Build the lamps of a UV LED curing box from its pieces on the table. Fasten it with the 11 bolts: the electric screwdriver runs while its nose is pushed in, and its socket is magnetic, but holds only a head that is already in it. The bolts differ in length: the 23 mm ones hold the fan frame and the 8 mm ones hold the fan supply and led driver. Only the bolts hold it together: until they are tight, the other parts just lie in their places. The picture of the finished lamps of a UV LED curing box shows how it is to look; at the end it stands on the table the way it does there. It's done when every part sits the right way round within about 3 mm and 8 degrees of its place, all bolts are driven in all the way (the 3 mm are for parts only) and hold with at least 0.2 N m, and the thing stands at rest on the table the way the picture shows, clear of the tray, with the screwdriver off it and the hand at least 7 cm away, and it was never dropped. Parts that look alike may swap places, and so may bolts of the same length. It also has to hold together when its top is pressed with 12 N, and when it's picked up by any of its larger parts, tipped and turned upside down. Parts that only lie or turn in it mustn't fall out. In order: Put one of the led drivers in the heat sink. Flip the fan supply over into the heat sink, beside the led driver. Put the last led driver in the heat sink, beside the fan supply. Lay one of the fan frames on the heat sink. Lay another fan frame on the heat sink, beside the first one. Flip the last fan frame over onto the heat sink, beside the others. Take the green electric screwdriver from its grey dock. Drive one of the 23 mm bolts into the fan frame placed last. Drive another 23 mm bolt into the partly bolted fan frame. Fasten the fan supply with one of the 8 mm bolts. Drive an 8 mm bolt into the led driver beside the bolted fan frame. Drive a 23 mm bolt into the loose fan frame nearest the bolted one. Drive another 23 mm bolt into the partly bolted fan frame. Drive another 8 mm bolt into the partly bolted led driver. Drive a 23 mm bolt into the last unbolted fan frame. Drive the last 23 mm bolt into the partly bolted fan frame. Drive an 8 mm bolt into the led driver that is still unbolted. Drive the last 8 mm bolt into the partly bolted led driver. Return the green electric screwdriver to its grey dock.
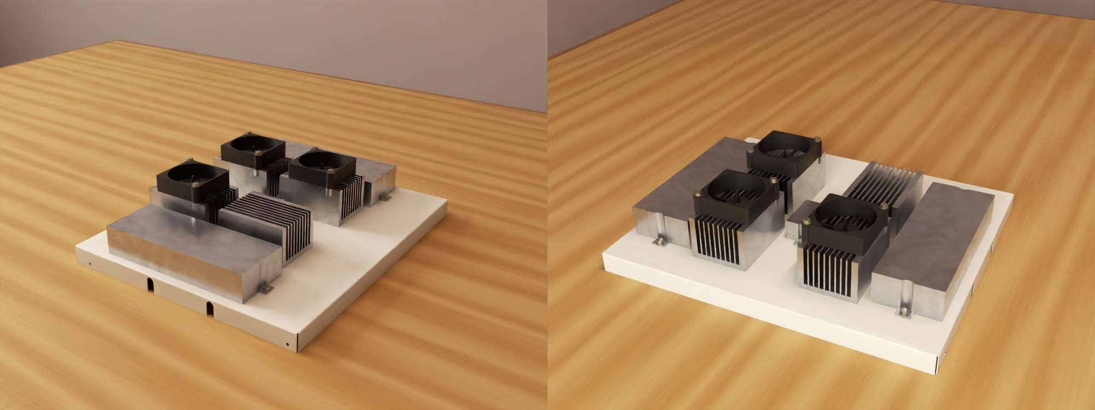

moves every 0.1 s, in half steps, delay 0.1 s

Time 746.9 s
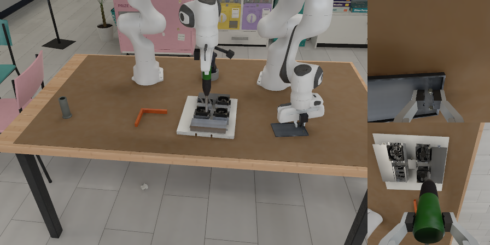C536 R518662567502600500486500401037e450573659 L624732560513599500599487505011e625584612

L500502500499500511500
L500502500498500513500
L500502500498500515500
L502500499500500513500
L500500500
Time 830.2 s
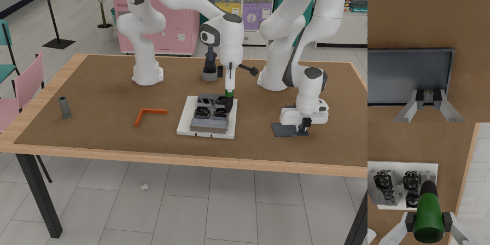C536 R540675552502600500485500401037e456589633 L622732551500600500600500500010e636587611

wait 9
R501498502
R501500502
hold
hold
hold
hold
hold
hold
hold
R500500500
R500502500
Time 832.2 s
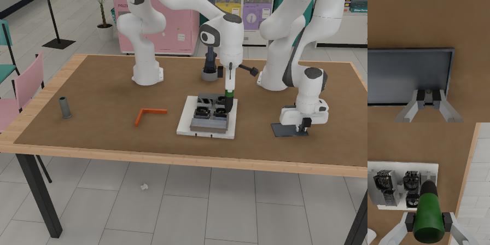C536 R540675552502600500485500401037e456589633 L622732551500600500600500500010e636587611

R500504500
R500504500
R500504500
R500502500
R500500500
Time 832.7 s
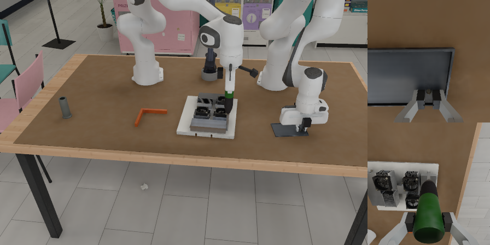C536 R540676552502600500485500401037e456590632 L622732551500600500600500500010e636587611

R500502500
R500504500
hold
hold
R500502500
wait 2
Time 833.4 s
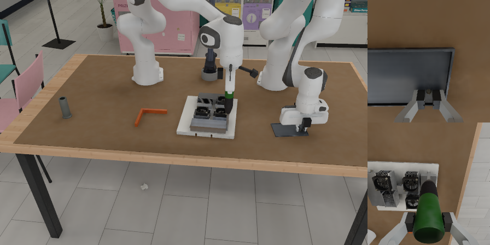C536 R540677552502600500485500401037e456590632 L622732551500600499600500500010e636587611

hold
hold
Re508496506
hold
R501502502500500500500
R500502500
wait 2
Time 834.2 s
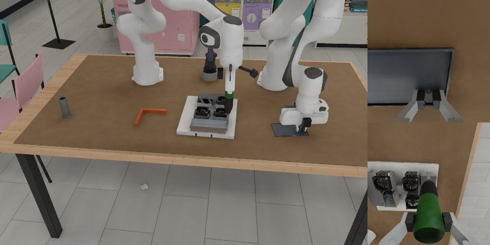C536 R540677552502600500486500401037e457590633 L622732551500600499600500500010e636587611

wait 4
L500500500500498500500
L499500498500494500500
R500504500 L500500494500490500500
R499506498 L501498491500486500500
L503498491500486500500
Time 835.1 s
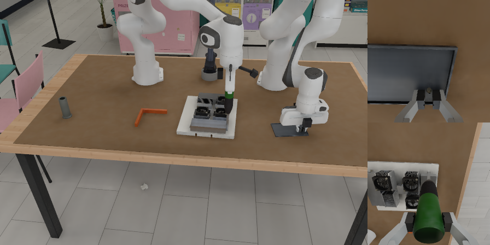C536 R540677552502600500486500401037e457590633 L622732550500600499600500506010e636588610

R500506500 L501500491500488500500
L502502493500492500500
L501504497
L501504497500498500500
R499506498
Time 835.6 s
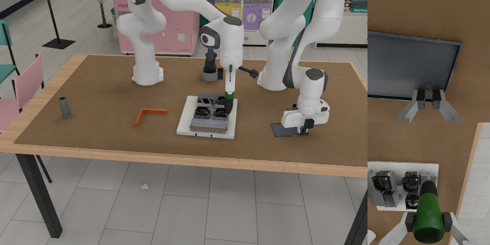C536 R540677552502600500486500401037e457590633 L623732549500600500599500514010e636588610

hold
R500506500
hold
R498506501
hold
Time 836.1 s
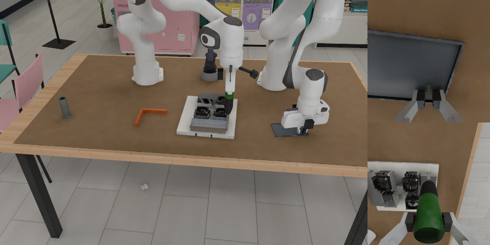C536 R541677552502600500486501401037e457590633 L623732548500600500599500514010e636588609

hold
hold
R500506500
hold
hold
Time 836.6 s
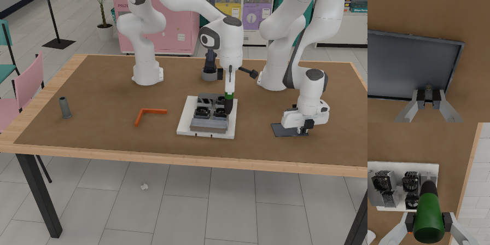C536 R540677552502600500486501401037e457590633 L623732548500600500599500514010e636588609

R500506500
hold
hold
hold
hold
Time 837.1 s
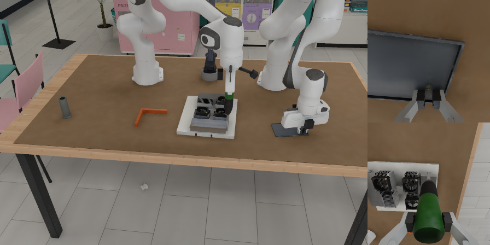C536 R540678552502600500486501401037e457590632 L623732548500600500599500514010e636588609

R500506500
hold
hold
R497506499
hold
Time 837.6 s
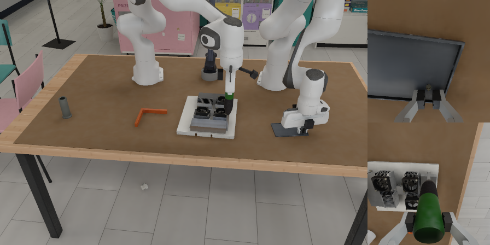C536 R541678552502600500486500401037e458590632 L623732548500600500599500514010e636588609

hold
R500506500
hold
hold
hold
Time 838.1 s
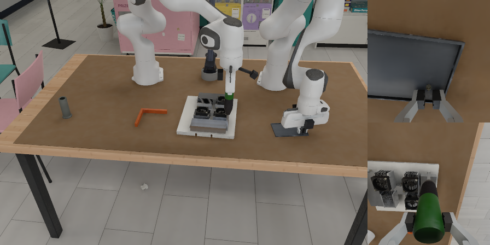C536 R540678552502600500486501401037e457590632 L623732548500600500599500514010e636588609

hold
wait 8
L500500500500500500497
L500500500500500500507
hold
L500500500500500500497
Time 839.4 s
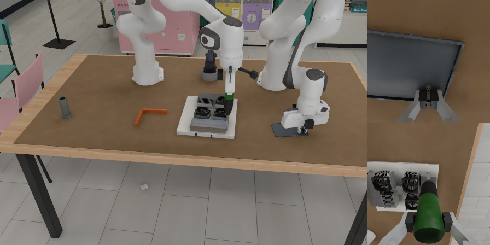C536 R540678552502600500486501401037e457590632 L623732548500600500599500514004e636588609

L500502500500500500497
hold
hold
hold
hold
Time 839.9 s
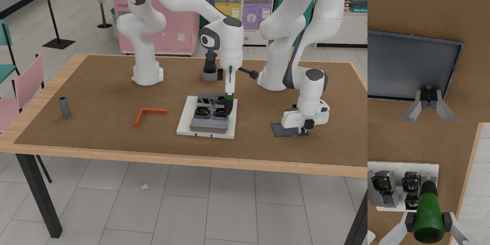C536 R540678552502600500486501401037e457590632 L623732548500600500599500514002e636588609

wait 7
L500500500
R500504500 L500498500
R500502500 L500492500
R500496500 L500478500
R500492500 L498462501501498502500
R500486500 L493454504502496506500
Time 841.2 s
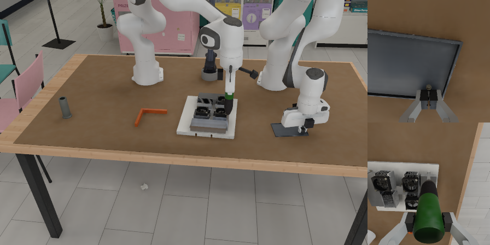C536 R540677552502600500486501401037e457590633 L623730549500600500599500514002e636587611

R500480500 L490452507504492511500
R502466499500502500500 L485462507503486518500
R506460498500506500500 L481476508505480524500
R506450498500512500500 L476488510508476527500
R506442498500520500500 L475492508509476529500
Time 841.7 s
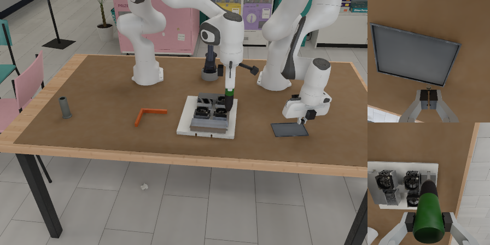C536 R541672552502600500484501401037e457589634 L620720550488599501596511524002e637581620

R508440500500528500500 L476492510511478530500e548510512
R516444503500534500500 L476492510511478530500
R528456510500538500500 L473492508513476529500
R542466514500538500500 L474492510515478529500
R553478517500538500500 L476492510515478529500
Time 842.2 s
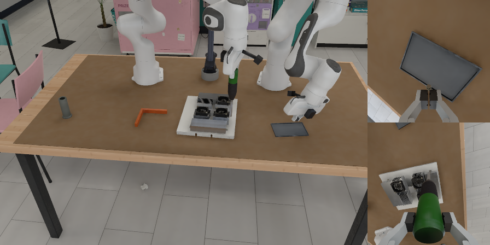C536 R544658553502600500458501409037e459587637 L613718553462593505583531546002e648584624

R560480517498538501500 L476492510515480529500
R563480520500536500500 L474492512517480528500
R561482521500536500500 L475492514519480528500
R562480523500538500500 L475492514521482527500
R563480522500538500500 L476492512521484527500
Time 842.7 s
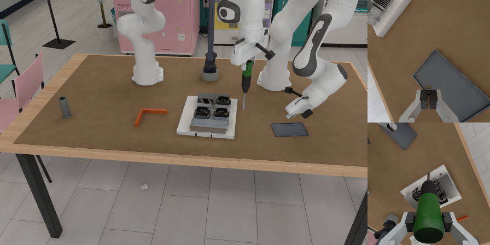C536 R559654558501600499429501430037e468591637 L607716556439579509563541566002e658588626

R563478520500536500500 L476492512521484527500
R561478521499536498500 L476492512522484529500
R556480518497534499500 L476492510523484528500e543536503
R551484516498530501500 L476490510523486526500
R538490513500522500500 L476490510525488526500
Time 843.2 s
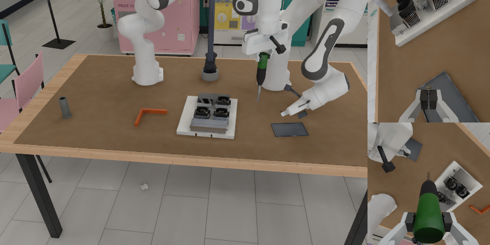C536 R575648563501600498409501458037e478597636 L600714559420559512541539582002e668596627

R523494507500514500500 L476490512525490528500
R511494503 L476490512525490528500
L478488511525490528500
R500496500 L478488511527492525500
L478490511527494525500
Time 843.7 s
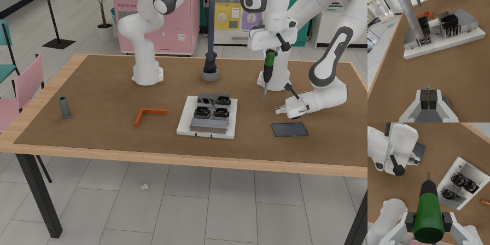C536 R581647565501600498405500469037e483602636 L594711561408536514524527593002e675604626

L478490509527496527500
L478490511527496527500
L474490510524496524500
L470492511521496521500
L468494510515498516500e514534491
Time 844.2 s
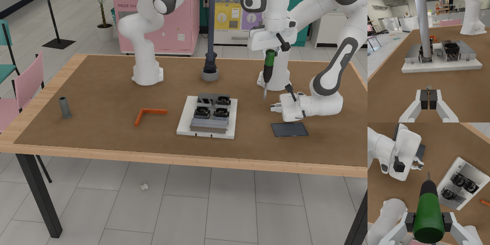C536 R581647565501600498405500469037e483602636 L588709564402510515516508598002e681614624

L467498508509500510500
L474498504506500505500
L482498503
L490500501
hold
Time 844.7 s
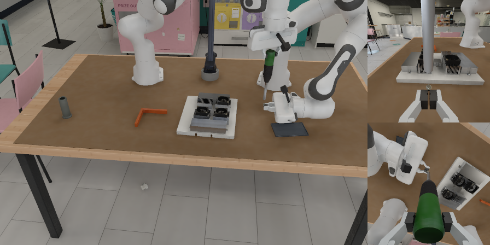C536 R581647565501600498405500469037e483602636 L581708566401501514514500599002e682619622

L500500500
hold
hold
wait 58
R500500500
R502502499
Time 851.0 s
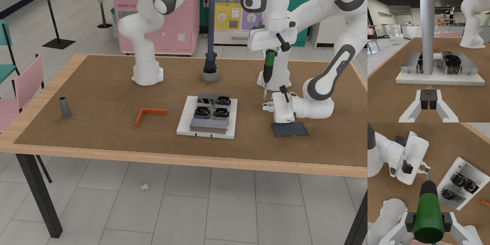C536 R581647565501600498405500469037e483602636 L580708566401501514514500599002e682619621

R502506499
R500512500
R500514500
R499512498
R500508500 L500498500
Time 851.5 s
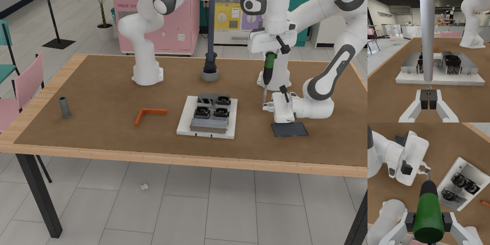C536 R581650565500600498405500469037e483602636 L580708566401501514514500599002e682619621

R500506500
hold
R500498500
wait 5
R498498501
hold
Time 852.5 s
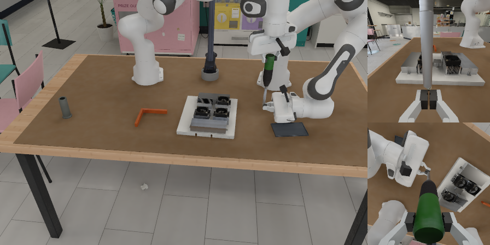C536 R581652565501600498405500469037e483602636 L580708566401501514514500599002e682619621

hold
R501498502
hold
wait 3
R502498499
R503498501
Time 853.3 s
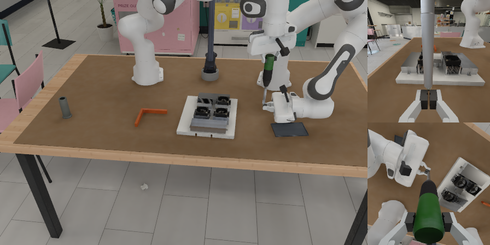C536 R581652565501600498405500469037e483601636 L580708566401501514514500599002e682619621

hold
hold
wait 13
R500500500
R500502500
R500504500
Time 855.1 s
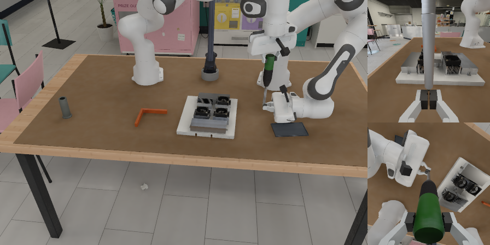C536 R581652565501600498405500469037e483602636 L580708566401501514514500599002e682619621

R500504500
R500504500
R500506500
hold
hold
